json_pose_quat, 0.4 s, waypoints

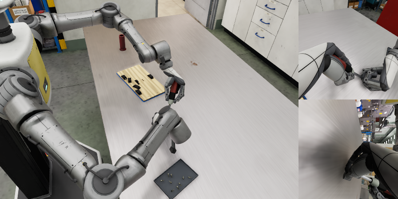R 612 -205 8, 52 52 -67, -71 71 0, 0, tips 19 46 122, 20 57 124, 7 48 69, -11 46 62. L 657 -153 101, -42 -47 -78, -90 35 27, 19, tips 15 -32 134, 20 -67 135, 4 -66 133, -11 -46 60. Base. Camera 327 -848 794, 22 70 -67, 95 -30 0
{"right": {"position": [0.612, -0.205, 0.008], "rotation": [0.375, -0.348, 0.845, 0.156], "gripper": 0.000, "thumb": [0.019, 0.046, 0.122], "index": [0.020, 0.057, 0.124], "middle": [0.007, 0.048, 0.069], "ring": [-0.011, 0.046, 0.062]}, "left": {"position": [0.657, -0.153, 0.101], "rotation": [0.326, 0.566, -0.754, 0.063], "gripper": 0.019, "thumb": [0.015, -0.032, 0.134], "index": [0.020, -0.067, 0.135], "middle": [0.004, -0.066, 0.133], "ring": [-0.011, -0.046, 0.060]}, "base": [0.000, 0.000, 0.000]}

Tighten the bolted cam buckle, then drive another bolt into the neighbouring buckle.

{"right": {"position": [0.613, -0.204, 0.011], "rotation": [0.376, -0.349, 0.844, 0.156], "thumb": [0.019, 0.050, 0.121], "index": [0.020, 0.053, 0.122], "middle": [0.007, 0.049, 0.069]}, "left": {"position": [0.656, -0.154, 0.101], "rotation": [0.325, 0.566, -0.755, 0.063], "gripper": 0.005, "thumb": [0.011, -0.076, 0.112], "index": [0.022, -0.041, 0.124], "middle": [0.005, -0.051, 0.126], "ring": [-0.011, -0.046, 0.061]}}
